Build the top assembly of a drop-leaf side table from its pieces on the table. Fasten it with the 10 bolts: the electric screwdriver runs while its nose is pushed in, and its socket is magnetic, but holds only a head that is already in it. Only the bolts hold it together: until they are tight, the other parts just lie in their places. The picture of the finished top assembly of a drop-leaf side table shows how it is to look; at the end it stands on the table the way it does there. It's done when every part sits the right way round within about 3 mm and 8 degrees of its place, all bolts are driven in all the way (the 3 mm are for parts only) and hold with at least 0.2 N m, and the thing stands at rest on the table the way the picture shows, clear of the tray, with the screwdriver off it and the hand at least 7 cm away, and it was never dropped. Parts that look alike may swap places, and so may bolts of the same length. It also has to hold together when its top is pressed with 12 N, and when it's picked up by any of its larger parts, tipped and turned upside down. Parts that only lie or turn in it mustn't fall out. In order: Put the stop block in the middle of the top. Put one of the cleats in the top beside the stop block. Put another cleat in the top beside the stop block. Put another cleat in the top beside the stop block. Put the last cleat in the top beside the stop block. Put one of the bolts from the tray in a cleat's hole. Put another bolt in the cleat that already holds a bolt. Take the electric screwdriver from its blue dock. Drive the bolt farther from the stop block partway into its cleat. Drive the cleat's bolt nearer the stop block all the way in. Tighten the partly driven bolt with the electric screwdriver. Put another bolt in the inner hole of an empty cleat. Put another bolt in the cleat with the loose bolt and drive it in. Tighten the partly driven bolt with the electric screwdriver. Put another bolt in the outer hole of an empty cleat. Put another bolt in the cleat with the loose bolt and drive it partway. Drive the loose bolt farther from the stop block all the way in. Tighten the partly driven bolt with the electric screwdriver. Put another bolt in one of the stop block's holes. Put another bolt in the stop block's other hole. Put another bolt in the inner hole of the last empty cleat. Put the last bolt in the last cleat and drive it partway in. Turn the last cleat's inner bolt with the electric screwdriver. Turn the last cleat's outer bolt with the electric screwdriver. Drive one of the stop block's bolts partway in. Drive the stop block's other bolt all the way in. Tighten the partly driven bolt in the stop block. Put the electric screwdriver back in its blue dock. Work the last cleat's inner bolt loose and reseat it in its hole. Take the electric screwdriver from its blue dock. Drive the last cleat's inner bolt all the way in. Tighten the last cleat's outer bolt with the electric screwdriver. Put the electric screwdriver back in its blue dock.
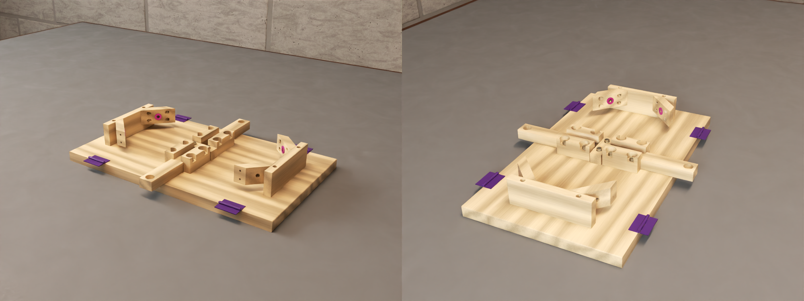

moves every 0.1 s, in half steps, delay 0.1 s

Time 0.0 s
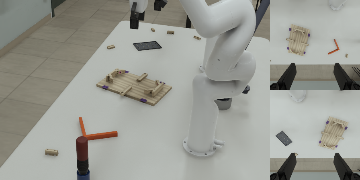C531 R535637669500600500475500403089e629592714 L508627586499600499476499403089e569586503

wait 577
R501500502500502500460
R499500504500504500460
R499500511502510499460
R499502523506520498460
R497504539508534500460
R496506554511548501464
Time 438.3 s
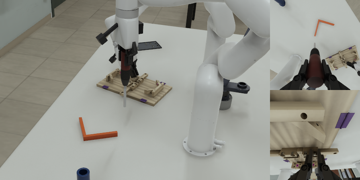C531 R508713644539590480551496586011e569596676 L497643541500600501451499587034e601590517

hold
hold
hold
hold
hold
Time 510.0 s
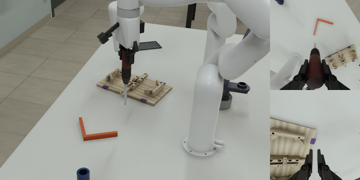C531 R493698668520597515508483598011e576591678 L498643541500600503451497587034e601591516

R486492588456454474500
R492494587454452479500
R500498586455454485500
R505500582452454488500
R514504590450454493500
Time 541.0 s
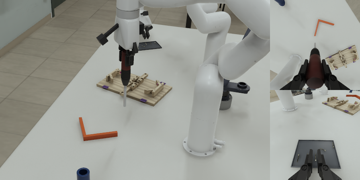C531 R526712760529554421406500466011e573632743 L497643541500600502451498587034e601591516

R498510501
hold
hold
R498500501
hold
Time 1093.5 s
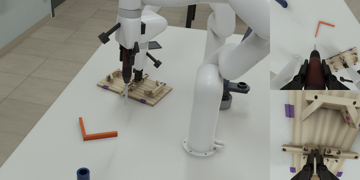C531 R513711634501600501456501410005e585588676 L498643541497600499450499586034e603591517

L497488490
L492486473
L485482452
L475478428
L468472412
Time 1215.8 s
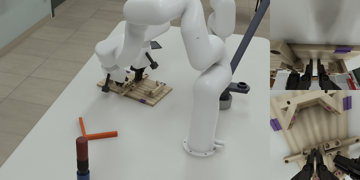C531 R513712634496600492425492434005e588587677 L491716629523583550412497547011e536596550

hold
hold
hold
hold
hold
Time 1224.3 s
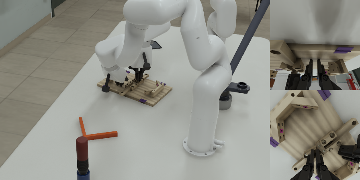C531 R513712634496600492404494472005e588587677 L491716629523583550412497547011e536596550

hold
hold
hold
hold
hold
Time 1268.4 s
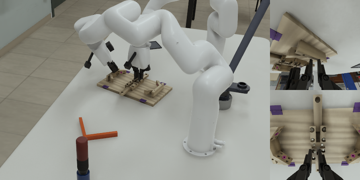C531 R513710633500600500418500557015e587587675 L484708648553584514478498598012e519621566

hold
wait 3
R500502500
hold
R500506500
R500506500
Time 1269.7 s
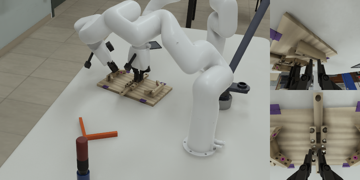C531 R513712633500600500418501557015e585588675 L484708648553584514478498598012e519621566

R499502498
hold
hold
hold
hold
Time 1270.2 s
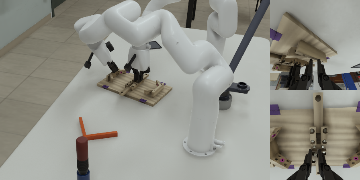C531 R513712633500600500418500557015e585588675 L484708648553584514478498598012e519621566

R500502500500500500485
hold
hold
hold
hold
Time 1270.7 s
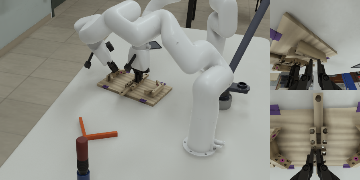C531 R513712633500600500418500557006e585588675 L484708648553584514478498598012e519621566

hold
hold
hold
hold
hold
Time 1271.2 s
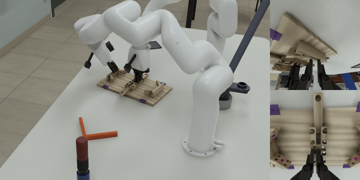C531 R513712633500600500418500557006e585588675 L484708648553584514478498598012e519621566

hold
hold
hold
hold
hold
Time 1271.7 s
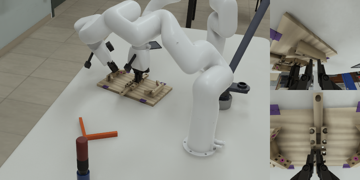C531 R513712633500600500418500557006e585588674 L484708648553584514478498598012e519621566

hold
hold
hold
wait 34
R500500500498500501500
R501500502496500501500
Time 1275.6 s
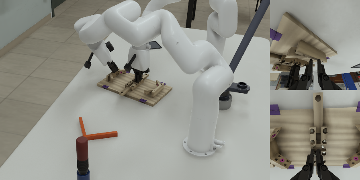C531 R513712633500600500418500557006e585588675 L484708648553584514478498598012e519621566

R501498502
R500498500496502501500
R503500501497500503500
R501500502497500503500
R501498502
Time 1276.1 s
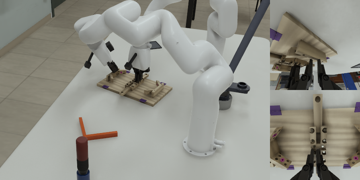C531 R513712633498600496418500557006e587587675 L484708648553584514478498598012e519621566

R501498502498500501500
R501500502496500501500
R501500502496500501500
R501498502
R501498502498500501500
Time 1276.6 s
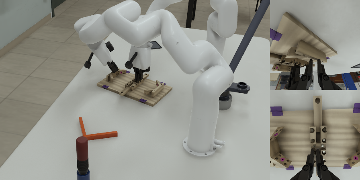C531 R513712634497600494418501557006e588587676 L484708648553584514478498598012e519621566

R503500503496500501500
hold
hold
hold
hold
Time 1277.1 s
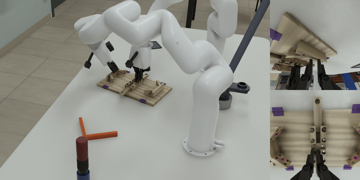C531 R513711634495600492418501557006e588586676 L484708648553584514478498598012e519621566

hold
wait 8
R503500501
hold
hold
hold
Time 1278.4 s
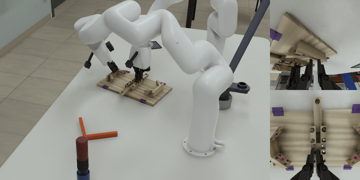C531 R513711634495600492418501557006e588586676 L484708648553584514478498598012e519621566

hold
hold
R504498501
hold
hold
hold
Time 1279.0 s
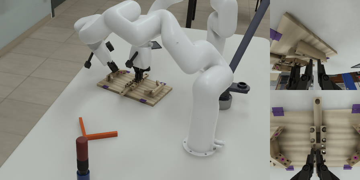C531 R513711634495600492418501557006e588586676 L484708648553584514478498598012e519621566

R503498501
hold
hold
hold
hold
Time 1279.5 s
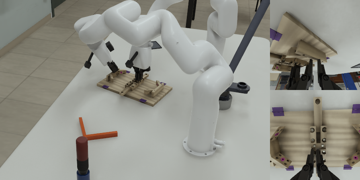C531 R513711634495600492418501557006e588586676 L484708648553584514478498598012e519621566

hold
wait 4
R503496501
hold
hold
hold
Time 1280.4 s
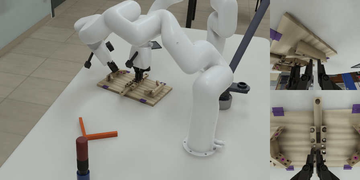C531 R513711634495600492418501557006e588586676 L484708648553584514478498598012e519621566

hold
hold
hold
hold
hold
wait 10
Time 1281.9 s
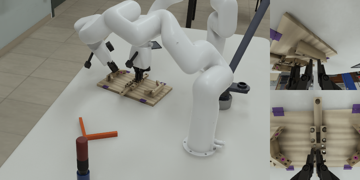C531 R513711634495600492418501557006e588586676 L484708649553584514478498598012e519621566

hold
hold
hold
hold
hold
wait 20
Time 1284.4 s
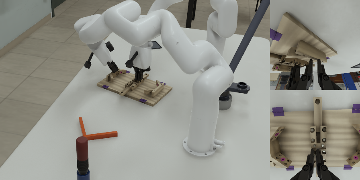C531 R513711634495600492418501557006e589586676 L484708649553584514478498598012e519621566

hold
hold
hold
hold
hold
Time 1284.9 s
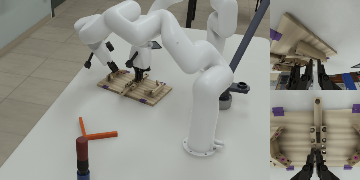C531 R513711634496600492418501557006e589586676 L484708649553584514478498598012e519621566

hold
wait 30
R503496501500500500500
hold
R503496501498500501500
hold
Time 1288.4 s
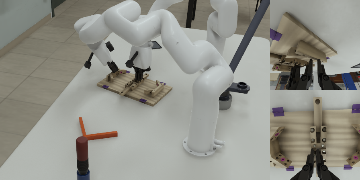C531 R513711634495599491418501557006e589586676 L484708649553584514478498598012e519621566

hold
hold
hold
R501496502
hold
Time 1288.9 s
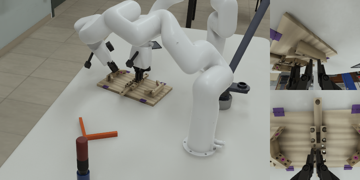C531 R513711634494599490418501557006e589586676 L484708649553584514478498598012e519621566

hold
hold
hold
hold
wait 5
R500496500500500500500
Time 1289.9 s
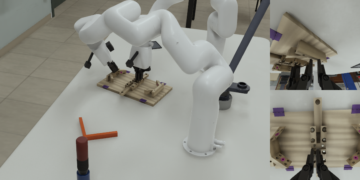C531 R513711634495599490418501557006e589586676 L484708649553584514478498598012e519621566

R500496500498500501500
hold
hold
hold
hold
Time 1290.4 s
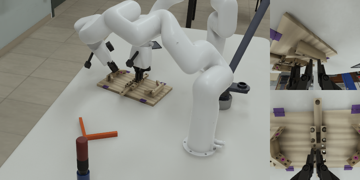C531 R513711634494599490418501557006e589586676 L484708649553584514478498598012e519621566

hold
hold
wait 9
R500496500498500501500
hold
R500496500498500501500
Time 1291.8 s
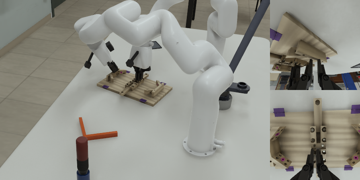C531 R513711634494599489418501557006e589586676 L484708649553584514478498598012e519621566

R499496498498500501500
hold
hold
hold
hold
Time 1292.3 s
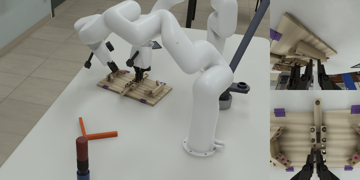C531 R513711634493599488418501557006e590586676 L484708649553584514478498598012e519621566

hold
hold
hold
hold
hold
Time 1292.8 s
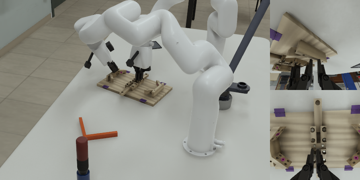C531 R513711634494599488418501557006e590586676 L484708649553584514478498598012e519621566

hold
hold
hold
hold
hold
hold
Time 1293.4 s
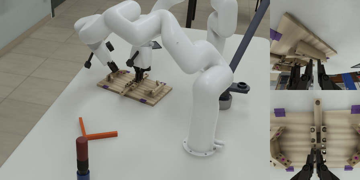C531 R513711634494599488418501557006e589586676 L484708649553584514478498598012e519621566

hold
hold
hold
hold
hold
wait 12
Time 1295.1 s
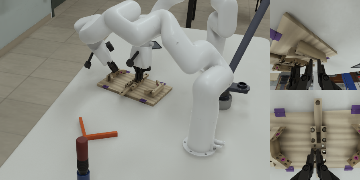C531 R513711634494599488418501557006e589586676 L484708649553584514478498598012e519621566

hold
hold
hold
hold
hold
hold
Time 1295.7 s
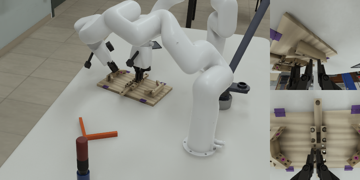C531 R513711634494599488418501557006e589586676 L484708649553584514478498598012e519621566

hold
hold
hold
hold
hold
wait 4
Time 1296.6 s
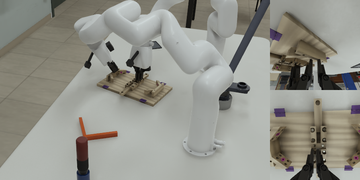C531 R513711634494599488418501557006e589586676 L484708649553584514478498598012e519621566

hold
hold
hold
hold
hold
hold
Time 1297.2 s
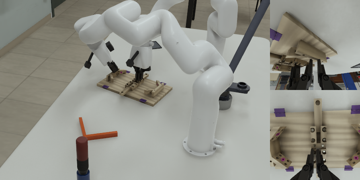C531 R513711634494599488418501557006e589586676 L484708649553584514478498598012e519621566

hold
hold
hold
hold
hold
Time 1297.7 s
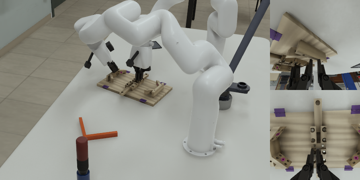C531 R513711634494599488418501557006e589586676 L484708649553584514478498598012e519621566

hold
hold
hold
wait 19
R500496500499500503500
R500496500497500503500
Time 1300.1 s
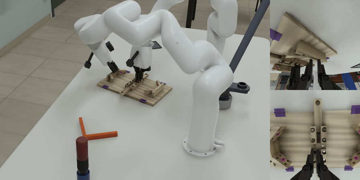C531 R513711634493599488418501557006e590586676 L484708649553584514478498598012e519621566

hold
R498496501496500501500
R498496501496500501500
R500496500496500501500
R500496500
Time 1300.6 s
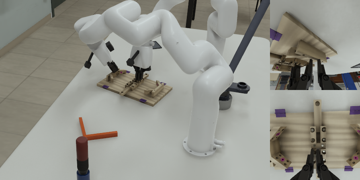C531 R513711634492599486417501556006e590586677 L484708649553584514478498598012e519621566

hold
hold
hold
hold
hold
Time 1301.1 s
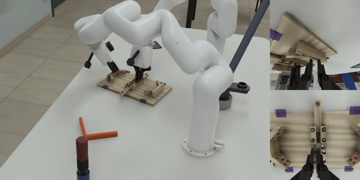C531 R513711634492599485417501556006e590586677 L484708649553584514478498598012e519621566

hold
hold
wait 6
R500496500498500501500
hold
R500496500497500503500
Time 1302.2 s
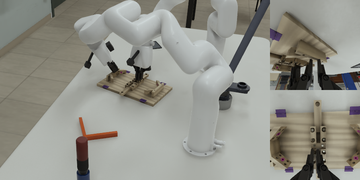C531 R513711634491598485417501556006e590586677 L484708649553584514478498598012e519621566

hold
R500496500496500501500
R500496500496500501500
hold
hold
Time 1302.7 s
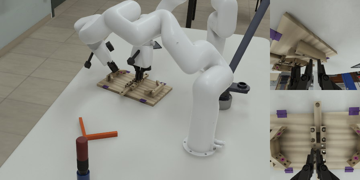C531 R513711634490598483417501556005e591586677 L484708649553584514478498598012e519621566

hold
hold
hold
hold
hold
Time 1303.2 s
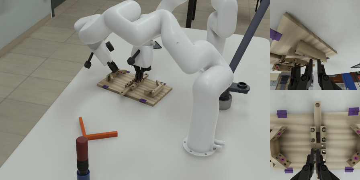C531 R513711634490598483417501556005e591586677 L484708649553584514478498598012e519621566

hold
hold
hold
hold
hold
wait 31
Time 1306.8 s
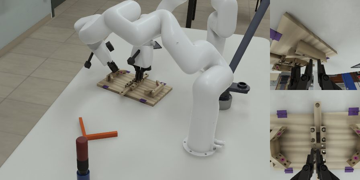C531 R513711634490598483417501556005e591586677 L484708649553584514478498598012e519621566

hold
hold
hold
hold
hold
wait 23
